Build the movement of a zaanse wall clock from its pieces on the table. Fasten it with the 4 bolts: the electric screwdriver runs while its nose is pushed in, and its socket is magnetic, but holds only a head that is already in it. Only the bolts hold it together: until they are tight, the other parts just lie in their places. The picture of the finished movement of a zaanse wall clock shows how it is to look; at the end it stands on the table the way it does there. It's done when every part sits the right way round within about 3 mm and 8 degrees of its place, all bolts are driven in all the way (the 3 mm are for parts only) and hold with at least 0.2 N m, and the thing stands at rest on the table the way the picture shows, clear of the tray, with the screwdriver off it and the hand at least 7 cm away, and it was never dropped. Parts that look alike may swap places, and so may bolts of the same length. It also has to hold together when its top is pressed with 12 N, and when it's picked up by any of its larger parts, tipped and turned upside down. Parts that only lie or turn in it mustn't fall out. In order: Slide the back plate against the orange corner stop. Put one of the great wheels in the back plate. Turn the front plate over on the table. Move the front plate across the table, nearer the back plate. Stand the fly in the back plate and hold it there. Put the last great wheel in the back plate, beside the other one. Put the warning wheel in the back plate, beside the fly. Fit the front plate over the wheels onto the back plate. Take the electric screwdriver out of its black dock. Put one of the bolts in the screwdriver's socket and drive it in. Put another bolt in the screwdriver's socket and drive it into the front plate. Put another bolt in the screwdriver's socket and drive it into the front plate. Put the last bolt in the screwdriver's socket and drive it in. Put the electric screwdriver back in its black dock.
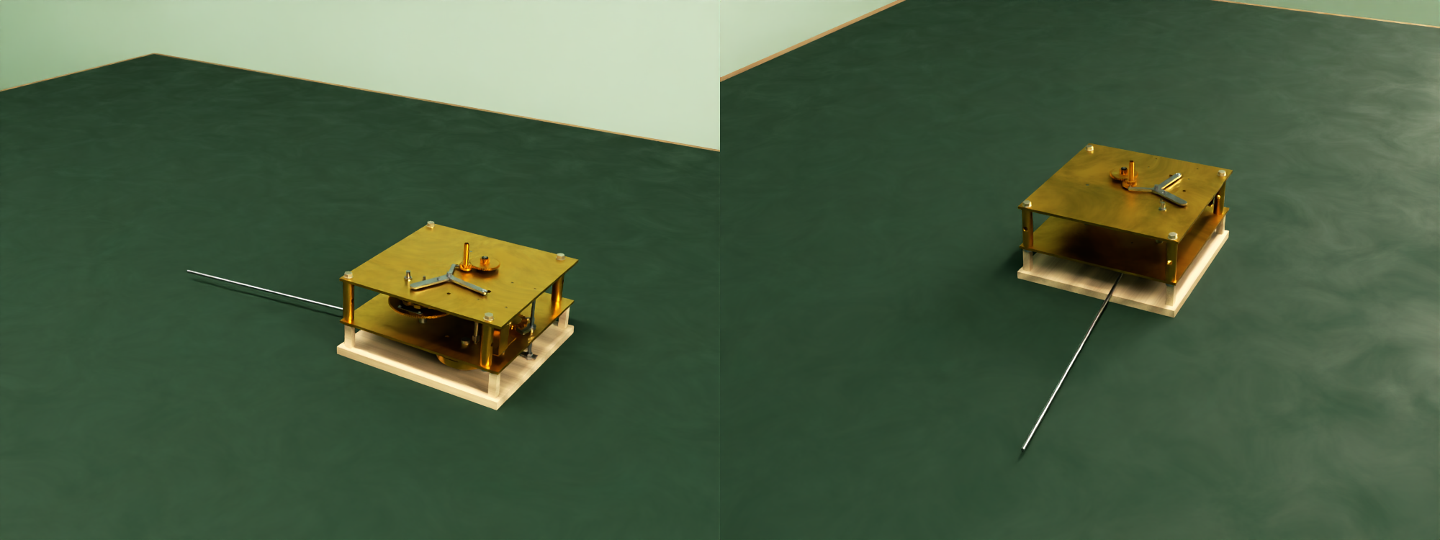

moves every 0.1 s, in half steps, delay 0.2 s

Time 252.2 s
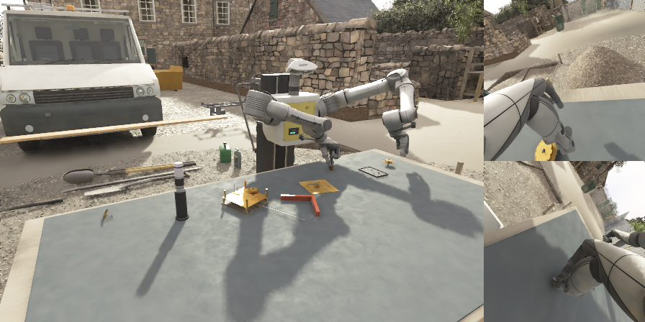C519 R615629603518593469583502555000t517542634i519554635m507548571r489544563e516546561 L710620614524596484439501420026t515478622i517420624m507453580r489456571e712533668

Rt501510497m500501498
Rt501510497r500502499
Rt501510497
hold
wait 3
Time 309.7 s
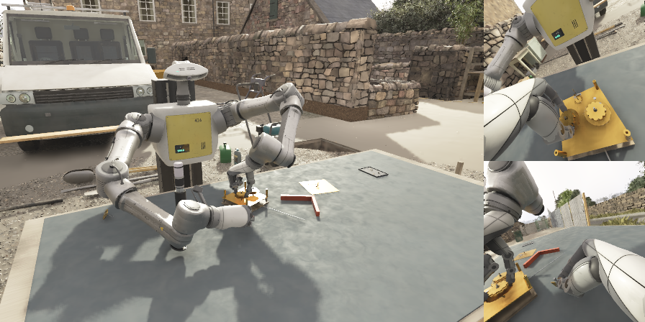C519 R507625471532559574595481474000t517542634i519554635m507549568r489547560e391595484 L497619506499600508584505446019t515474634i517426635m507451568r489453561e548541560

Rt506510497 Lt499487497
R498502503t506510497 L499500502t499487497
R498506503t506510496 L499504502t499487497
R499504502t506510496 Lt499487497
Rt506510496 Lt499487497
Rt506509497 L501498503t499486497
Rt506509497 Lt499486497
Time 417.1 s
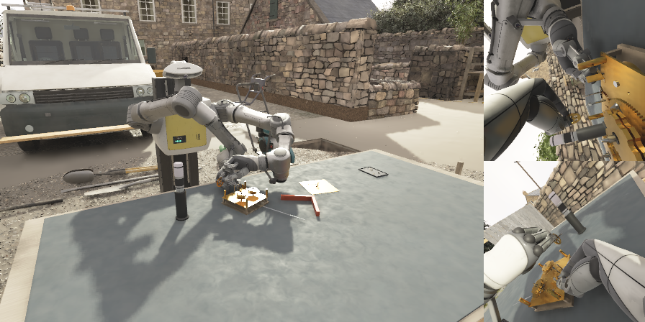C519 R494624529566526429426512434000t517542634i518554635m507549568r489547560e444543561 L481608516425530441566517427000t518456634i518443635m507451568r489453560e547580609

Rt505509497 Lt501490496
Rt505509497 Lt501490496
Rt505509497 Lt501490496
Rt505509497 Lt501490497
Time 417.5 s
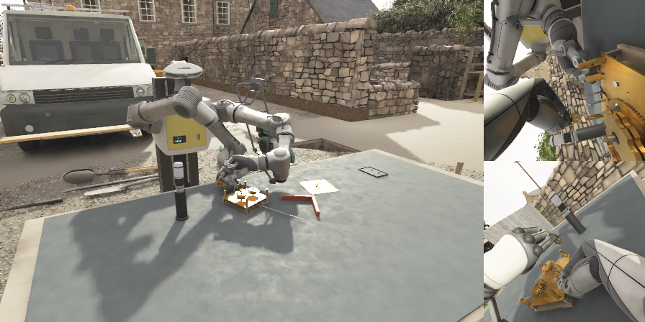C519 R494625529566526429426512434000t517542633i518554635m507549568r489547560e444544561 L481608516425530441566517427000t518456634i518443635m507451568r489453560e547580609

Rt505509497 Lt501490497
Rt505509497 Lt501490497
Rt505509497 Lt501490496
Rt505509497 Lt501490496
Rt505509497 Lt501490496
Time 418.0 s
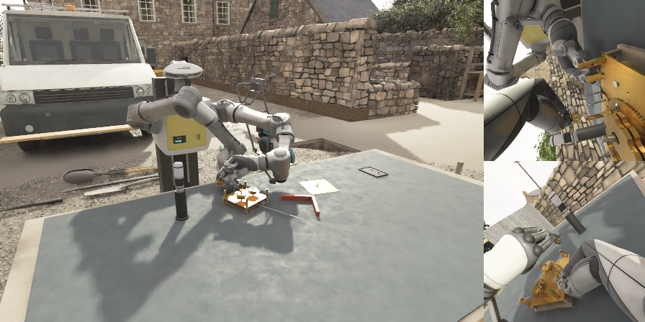C519 R494625529566526429426512434000t517542633i518554635m507549568r489547560e444544561 L481608516425530441566517427000t517456634i518443635m507451568r489453560e547580609

Rt505509497 Lt501490497
Rt505509497 Lt501490497
Rt505509497 Lt501490497
Rt505509497 Lt501490496
Rt505509497 Lt501490496
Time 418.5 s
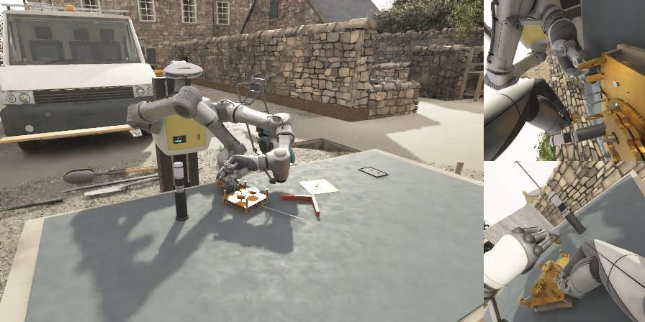C519 R494625529566526429426512434000t517542633i518554635m507549568r489547560e444544561 L481608516425530441566517427000t517456634i518443635m507451568r489453560e547580609

Rt505509497 Lt501490496
Rt505509497 Lt501490497
Rt505509497 Lt501490497
Rt505509497 Lt501490497
Rt505509498 Lt501490497
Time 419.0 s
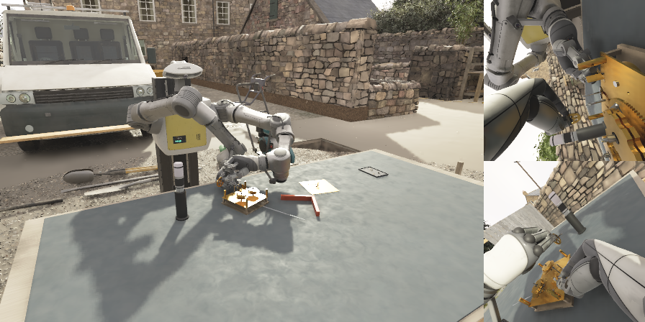C519 R494625529566526429426512434000t517542633i518554635m507549568r489547560e444544561 L481608516425530441566517427000t518456634i518443635m507451568r489453560e547580609

Rt505509498 Lt501490496
Rt505509497 Lt501490496
Rt505508497 Lt501490496
Rt505508497 Lt501490497
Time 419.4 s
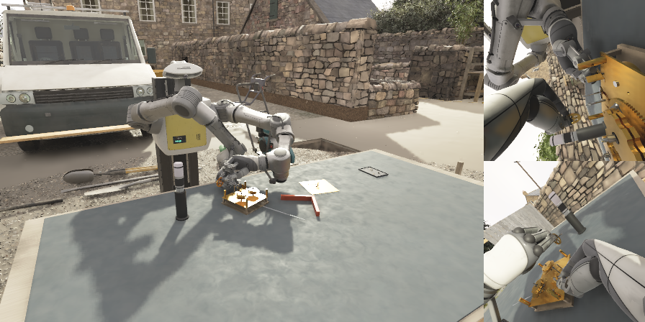C519 R494625529566526429426511434000t517542634i518554635m507549568r489547560e444544561 L481608516425530441566517427000t517456634i518443635m507451568r489453560e547580609

Rt505509497 Lt501490497
Rt505509497 Lt501490497
Rt505509497 Lt501490496
Rt505509497 Lt501490496
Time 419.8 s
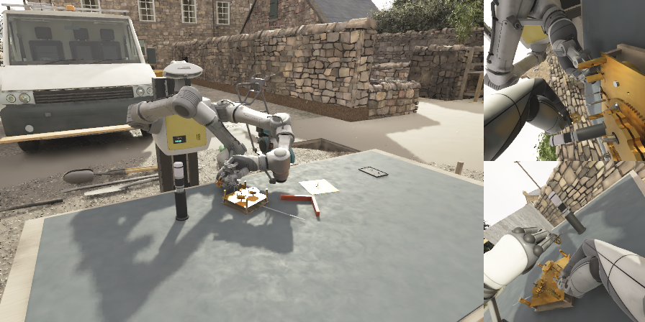C519 R494625529566526429426512434000t517542633i518554635m507549568r489547560e444544561 L481608516425530441566517427000t517456634i518443635m507451568r489453560e547580609

Rt505509497 Lt501490496
Rt505509497 Lt501490497
Rt505509497 Lt501490497
Rt505509497 Lt501490497
Rt505509497 Lt501490496
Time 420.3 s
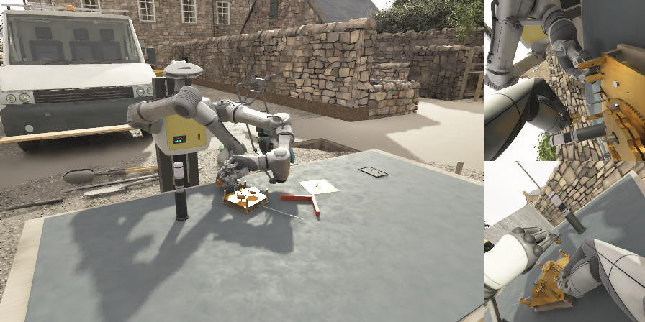C519 R494625529566526429426512434000t517542633i518554635m507549568r489547560e444544561 L481608516425530441566517427000t518456634i518443635m507451568r489453560e547580609

Rt505509497 Lt501490496
Rt505509497 Lt501490496
Rt505509497 Lt501490497
Rt505509497 L502496504t501490497
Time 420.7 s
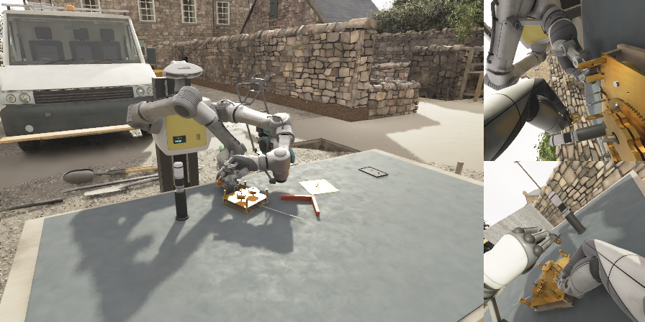C519 R494625529566526429426512434000t517542633i518554635m507549568r489547560e444544561 L481608516425530441566517427000t518456634i518443635m507451568r489453560e547580609

Rt505509497 L508488506t501490497
Rt505509497 L520478509498500499500t501490496
Rt505509497 L535468512495502497500t501490496
Rt505509497 L539472514488510489500t501490496
Rt505509497 L532484514477516477500t501490497
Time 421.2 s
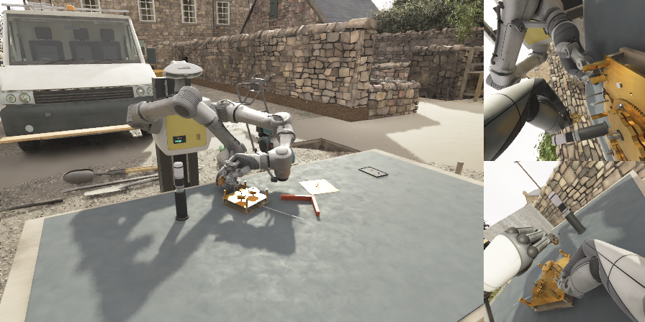C519 R494625529566526430426512434000t517542633i518554635m507549568r489547560e444543561 L484606517426530440566517427000t518456634i518443635m507451568r489453560e549578610

Rt505509497 L521494512470522470500t501490497
Rt505508497 L518496512466524468500t501490497
Rt505509497 L517498514464524468500t501490497
Rt505509497 L519500515462524470500t501490496
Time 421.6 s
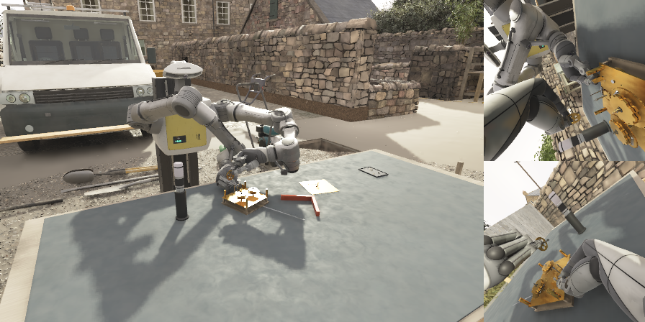C519 R494625529566525429426511434000t517542633i518554635m507549568r489547560e444544561 L491603520424531443559497419000t517456634i518443635m507451568r489453560e549573611

Rt505509498 L519502515461522471500t501490496
Rt505509498 L522506515461522471500t501490496e506474509
Rt505509497 L519506515460524473500t501490497
Rt505509497 L519506515461524476500t501490497
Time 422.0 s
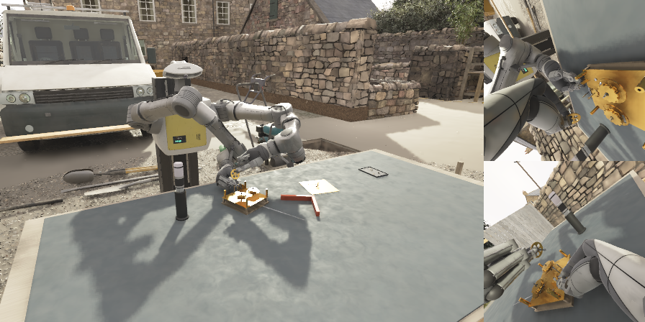C519 R494625529566525429426512434000t517542633i518554635m507549568r489547560e444544561 L496604523422533447540462417000t518456634i518443635m507451568r489453560e550567612

Rt505508497 L519508515459522479500t501490497
Rt505508497 L520508513457522481500t501490496
Rt505508497 L520510513456522483500t501490496
Rt505509497 L520512513455522484500t501490496
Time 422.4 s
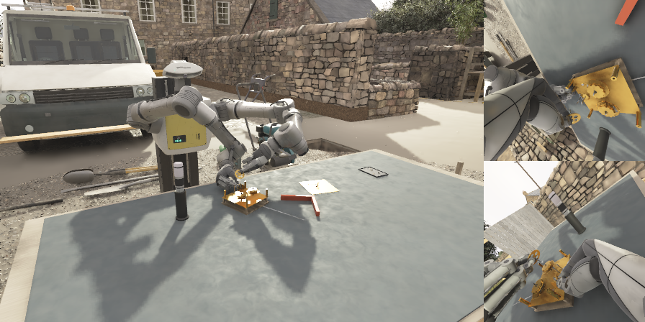C519 R494625529566525429426512434000t517542634i518554635m507549568r489547560e444543561 L501607527419531451518433428000t517456634i518443635m507451568r489453560e554563617

Rt505509497 L521512512454522486500t501490497
Rt505509497 L523512513455522489500t501490497e519514532
Rt505509497 L523512513453522490500t501490497
Rt505509498 L523514513452524492500t501490496
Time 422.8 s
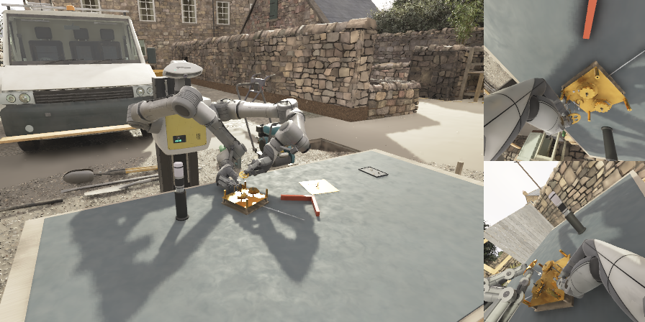C519 R494625529566525430426512434000t517542633i518554635m507549568r489547560e444543561 L506610529414525456498412453000t518456634i518443635m507451568r489453560e558565624

Rt505509498 L517516511457522493500t501490496
Rt505509497 L512520508463518494500t501490496
Rt505508497 L502524504471514497500t501490497
Rt505508497 L493526500484508499500t501490497
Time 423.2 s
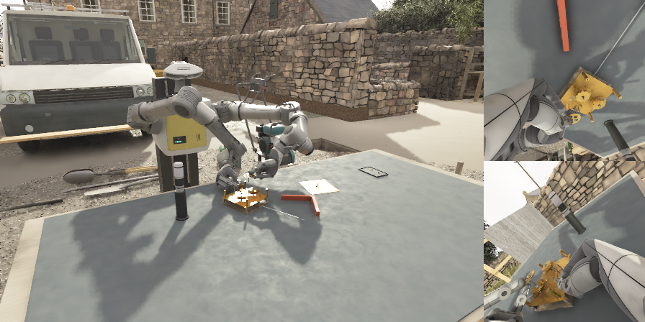C519 R494624529566526430426511434000t517542634i518554635m507549568r489547560e444544561 L511614531408517464487402486000t518456634i518443635m507451568r489453560e563570631

Rt505509497 L487524498t501490497
Rt505509497 L487516498t501490496
Rt505509497 L491510499500498500500t501490496
Rt505509497 Lt501490496
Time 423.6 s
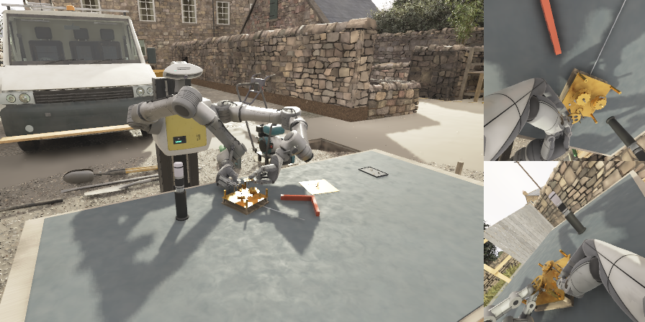C519 R494625529566526430426511434000t517542633i518554635m507549568r489547560e444544561 L511619531406514468485401501000t518456634i518443635m507451568r489453560e563576633

Rt505509497 Lt501490497
Rt505509497 Lt501490497
Rt505509497 Lt501490497
Rt505509497 Lt501490496
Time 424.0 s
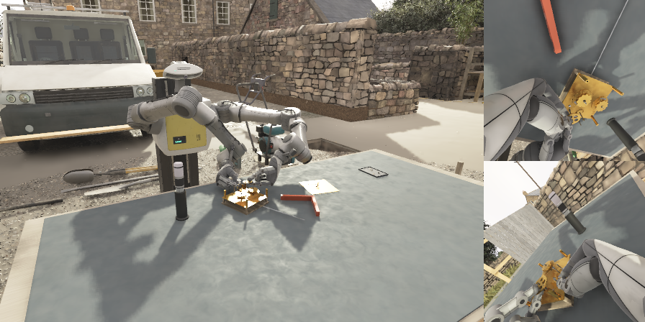C519 R494625529566526429426511434000t517542633i518554635m507549568r489547560e444544561 L510621531406513468485401501000t518456634i518443635m507451568r489453560e563576633

Rt505509497 Lt501490496
Rt505509497 Lt501490496
Rt505509497 Lt501490497
Rt505509497 Lt501490497
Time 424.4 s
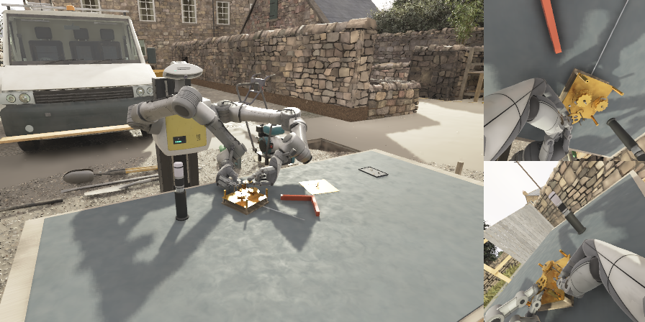C519 R494625529566526429426511434000t517542633i518554635m507549568r489547560e444544561 L510621531406514468485401501000t518456634i518443635m507451568r489453560e563576633

Rt505509497 Lt501490497
Rt505509497 Lt501490497
Rt505509497 Lt501490496
Rt505509497 Lt501490496
Rt505509497 Lt501490496
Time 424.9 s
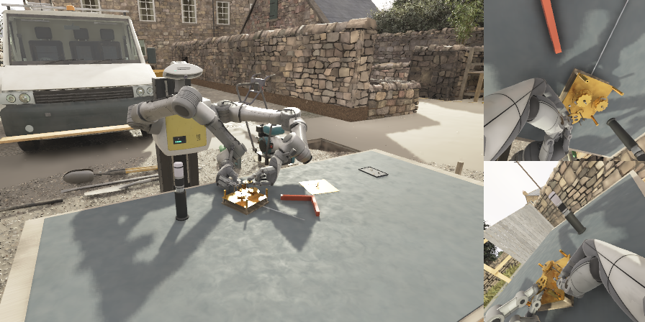C519 R494625529566526429426511434000t517542633i518554635m507549568r489547560e444544561 L510621531406514467485401501000t517456634i518443635m507451568r489453560e563576633

Rt505509497 Lt501490497
Rt505509497 Lt501490497
Rt505509497 Lt501490497
Rt505509497 Lt501490496
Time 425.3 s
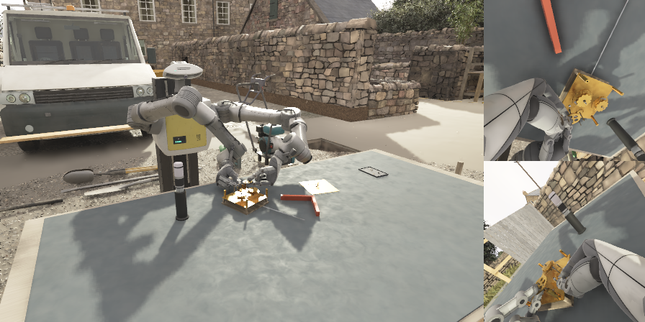C519 R494625529566526429426511434000t517542633i518554635m507549568r489547560e444544561 L510621531406514467485401501000t518456634i518443635m507451568r489453560e563576633

Rt505509497 Lt501490496
Rt505509497 Lt501490496
Rt505509497 Lt501490497
Rt505509497 Lt501490497
Rt505509497 Lt501490497
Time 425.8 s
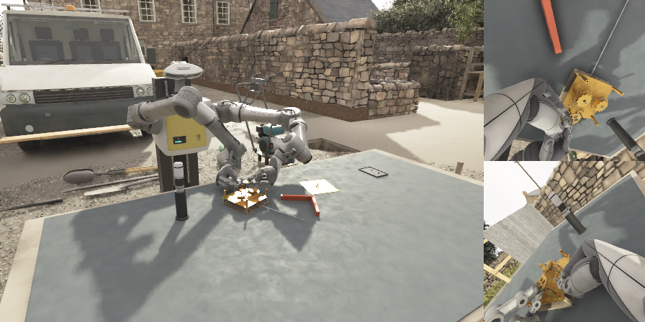C519 R494625529566526429426511434000t517542633i518554635m507549568r489547560e444544561 L510621531406514468485401501000t518456634i518443635m507451568r489453560e563576633

Rt505509497 Lt501490496
Rt505509497 Lt501490496
Rt505509497 Lt501490496
Rt505509497 Lt501490497
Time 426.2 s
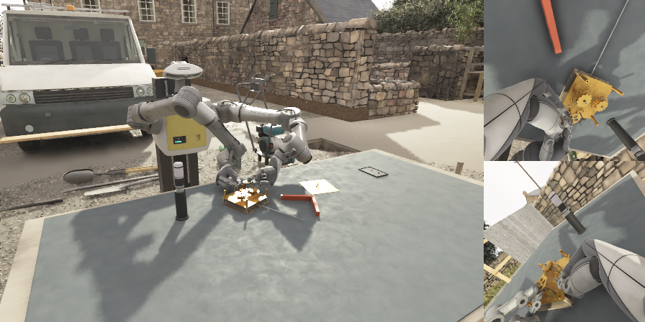C519 R494625529566526429426511434000t517542633i518554635m507549568r489547560e444544561 L510621531406514468485401501000t518456634i518443635m507451568r489453560e563576633

Rt505509497 Lt501490497
Rt505509497 Lt501490497
Rt505509497 Lt501490496
Rt505509497 Lt501490496
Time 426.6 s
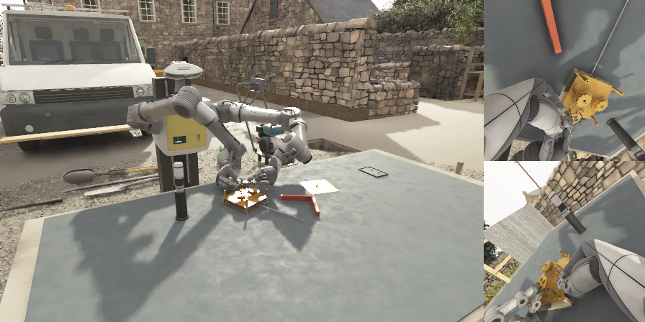C519 R494625529566526429426511434000t517542633i518554635m507549568r489547560e444544561 L510621531406514468485401501000t517456634i518443635m507451568r489453560e563576633

Rt505509497 Lt501490496
Rt505509497 Lt501490497
Rt505509497 Lt501490497
Rt505509497 Lt501490497
Rt505509497 Lt501490496
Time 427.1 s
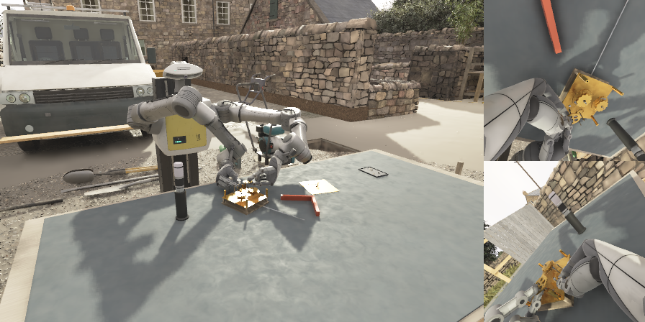C519 R494625529566526429426511434000t517542633i518554635m507549568r489547560e444544561 L510621531406514468485401501000t518456634i518443635m507451568r489453560e563576633

Rt505509497 Lt501490496
Rt505509497 Lt501490496
Rt505509497 Lt501490497
Rt505509497 Lt501490497
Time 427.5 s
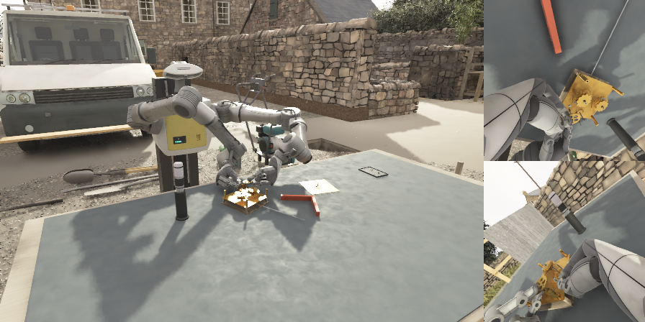C519 R494625529566526429426511434000t517542633i518554635m507549568r489547560e444544561 L510621531406514468485401501000t518456634i518443635m507451568r489453560e563576633

Rt505509497 Lt501490497
Rt505509497 Lt501490496
Rt505509497 Lt501490496
Rt505509497 Lt501490496
Rt505509497 Lt501490497
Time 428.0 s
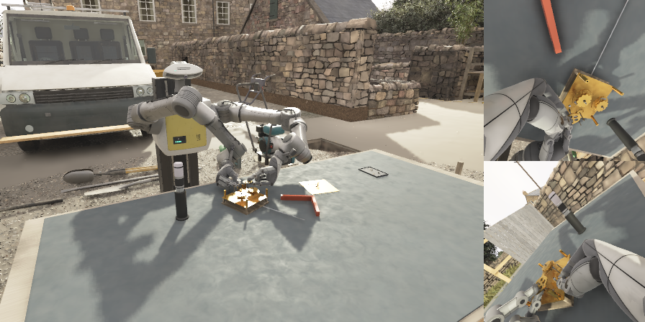C519 R494625529566526429426511434000t517542633i518554635m507549568r489547560e444544561 L510621531406514468485401501000t518456634i518443635m507451568r489453560e563576633

Rt505509497 Lt501490497
Rt505509497 Lt501490497
Rt505509497 Lt501490496
Rt505509497 Lt501490496
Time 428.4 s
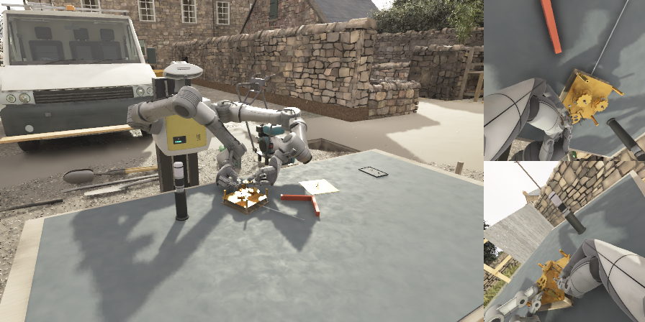C519 R494625529566526429426511434000t517542633i518554635m507549568r489547560e444544561 L510621531406514468485401501000t517456634i518443635m507451568r489453560e563576633

Rt505509497 Lt501490496
Rt505509497 Lt501490497
Rt505509497 Lt501490497
Rt505509497 Lt501490497
